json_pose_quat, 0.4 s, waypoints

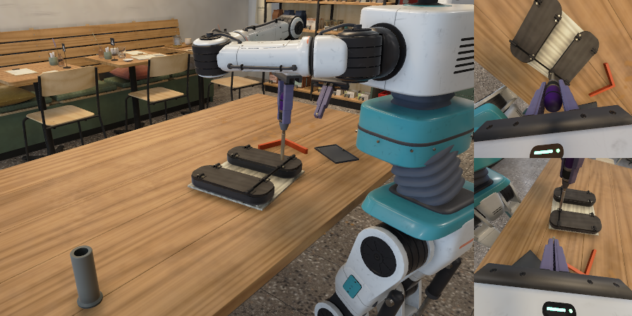R 451 -80 160, -29 64 -72, 91 40 -1, 2. L 377 141 206, 0 1 -100, 94 -35 0, 32. Base. Camera -483 880 565, 76 -51 -40, -55 -83 0
{"right": {"position": [0.451, -0.080, 0.160], "rotation": [0.317, -0.507, -0.776, -0.203], "gripper": 0.002}, "left": {"position": [0.377, 0.141, 0.206], "rotation": [0.002, -0.821, -0.571, -0.002], "gripper": 0.032}, "base": [0.000, 0.000, 0.000]}

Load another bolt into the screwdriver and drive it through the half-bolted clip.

{"right": {"position": [0.447, 0.072, 0.139], "rotation": [0.449, -0.437, -0.731, -0.269], "gripper": 0.000}, "left": {"position": [0.376, 0.141, 0.206], "gripper": 0.000}}
